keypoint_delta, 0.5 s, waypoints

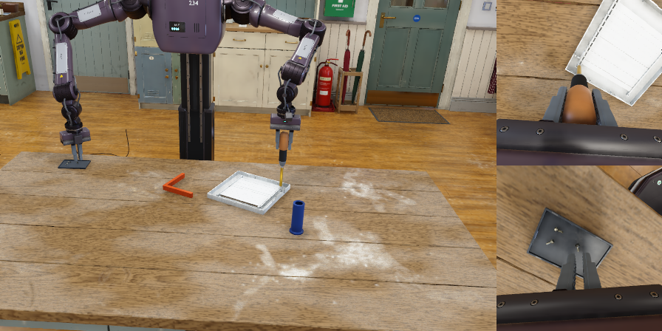R -687 826 1804, 0 100 0, 82 0 58, 10. L 159 676 1643, 0 100 -1, -100 0 6, 35. Base. Camera 862, 2 42 91, 100 -4 0

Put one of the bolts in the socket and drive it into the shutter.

R500500500497500497504499502 L500508501508501501489501502 B500500500
